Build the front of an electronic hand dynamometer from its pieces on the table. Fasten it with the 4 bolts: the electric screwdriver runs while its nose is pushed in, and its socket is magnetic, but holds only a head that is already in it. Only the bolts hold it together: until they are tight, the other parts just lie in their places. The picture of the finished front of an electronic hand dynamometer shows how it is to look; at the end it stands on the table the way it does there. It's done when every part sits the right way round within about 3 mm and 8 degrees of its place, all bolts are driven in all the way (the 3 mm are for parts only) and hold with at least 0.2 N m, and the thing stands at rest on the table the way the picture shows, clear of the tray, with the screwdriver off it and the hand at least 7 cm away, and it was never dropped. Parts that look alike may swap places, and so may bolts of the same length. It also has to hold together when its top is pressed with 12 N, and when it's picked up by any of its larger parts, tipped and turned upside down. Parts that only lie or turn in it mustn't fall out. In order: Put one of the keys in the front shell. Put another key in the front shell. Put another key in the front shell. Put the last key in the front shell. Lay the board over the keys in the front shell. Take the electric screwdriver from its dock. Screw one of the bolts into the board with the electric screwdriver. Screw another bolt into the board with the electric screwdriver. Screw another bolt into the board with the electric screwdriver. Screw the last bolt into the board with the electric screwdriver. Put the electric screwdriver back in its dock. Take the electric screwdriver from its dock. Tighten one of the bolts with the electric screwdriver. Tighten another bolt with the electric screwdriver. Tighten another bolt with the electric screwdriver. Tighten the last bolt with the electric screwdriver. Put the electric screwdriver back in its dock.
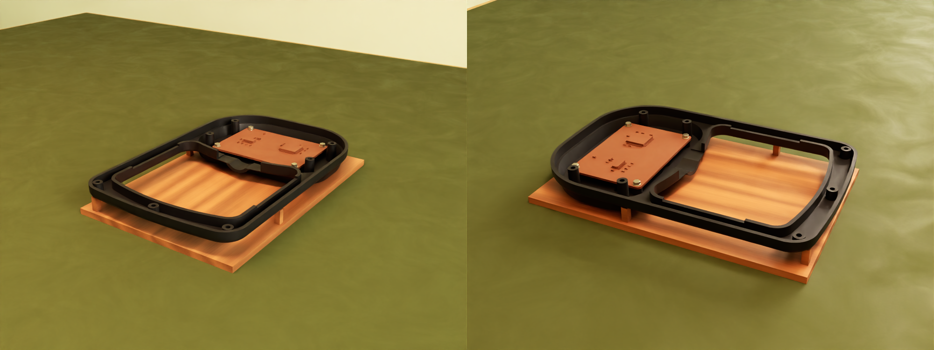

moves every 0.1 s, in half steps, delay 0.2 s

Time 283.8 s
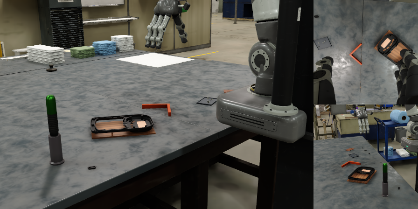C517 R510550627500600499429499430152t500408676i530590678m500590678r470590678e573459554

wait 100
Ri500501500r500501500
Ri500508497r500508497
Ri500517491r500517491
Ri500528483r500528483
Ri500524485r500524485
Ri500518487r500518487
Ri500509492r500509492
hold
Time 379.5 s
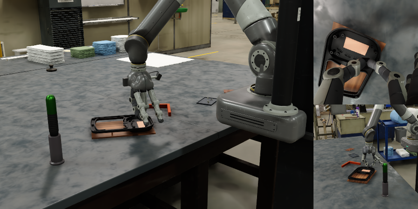C517 R479618593500600501553501415003t500487676i530616664m500514678r470616664e549478581

R495508497
hold
hold
hold
R500500500502500500500
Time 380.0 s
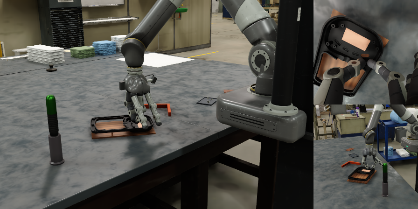C517 R476620591499600500558501419003t500487676i530616664m500514678r470616664e546480582

hold
hold
hold
hold
hold
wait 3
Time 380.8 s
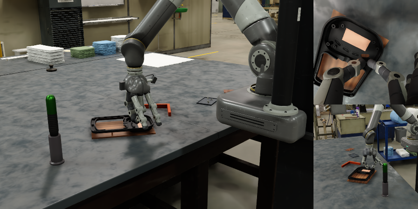C517 R476620591500600501558501419003t500487676i530616664m500514678r470616664e545480582

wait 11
R500502500
R500506500
R500512500
R500514498
R498516498
R498514500500498500500
R500512502
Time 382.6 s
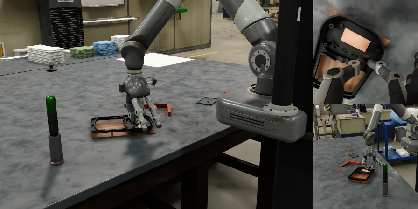C517 R476623591500600501558501419003t500487676i530616664m500514678r470616664e544481583

R502512502
R500510500
R498506500
hold
hold
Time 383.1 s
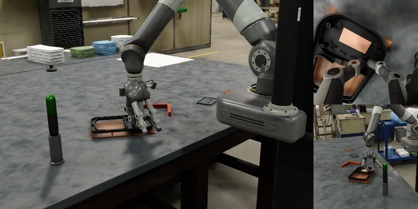C517 R475626591500600501559501419003t500487676i530616664m500514678r470616664e542483584

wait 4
R500502498
R500504498
R500506500
R500506500
hold
R500504498
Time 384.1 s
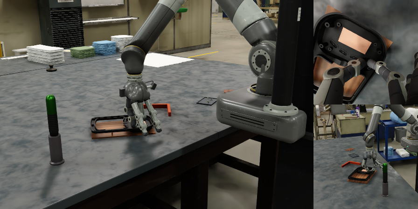C517 R475627591500600501559501419003t500487676i530616664m500514678r470616664e542484584

hold
hold
R502502500
Rt500503499
Rt500502499i500501499m500497499r500501499
Rt500499500i500505496m500500499r500505496
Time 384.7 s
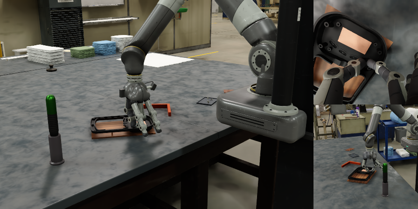C517 R475627591500600501559501419002t500487676i530616664m500513678r470616664e542484584

Rt500496500i500508493m500502500r500508493
Rt500496500i500508493r500508493
Rt500496500m500503501
Rt500498500m500504501
R500500500
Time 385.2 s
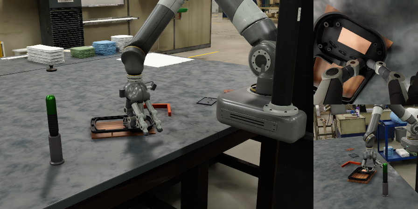C517 R475627591500600501559501419005t500484676i530623658m500512677r470623658e542484584

R500496500m500505501
R502490500
R502486500m500504501
R500480500m500500501
R500478500m500499500
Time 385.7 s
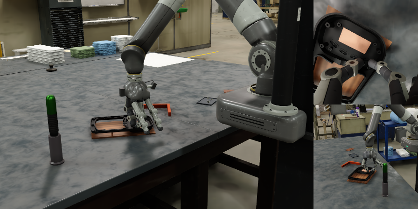C517 R476626591500600501559501419010t500483676i530625657m500516678r470625657e542483584

R500478500m500498500
R500482500m500498499
R500490500
hold
hold
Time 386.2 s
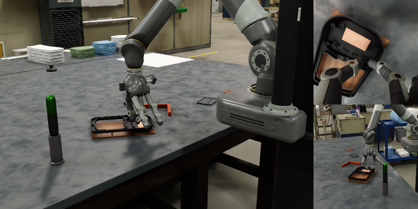C517 R476621591499600501559501419009t500483676i530625657m500515678r470625657e545480582

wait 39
R500496500
R500486500
R500470500
R500454500
R500438502
